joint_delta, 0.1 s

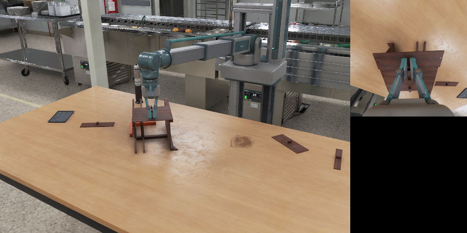R joints -1 97 284 285 0 -97 141, 1072 9 181, 0 -1 -100, 63 -78 1, 7. Torso joints 555. Base. Camera 2147 845 763, -76 -51 -40, -55 84 -3

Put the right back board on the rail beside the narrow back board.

R500497499499500503500493 B500500500
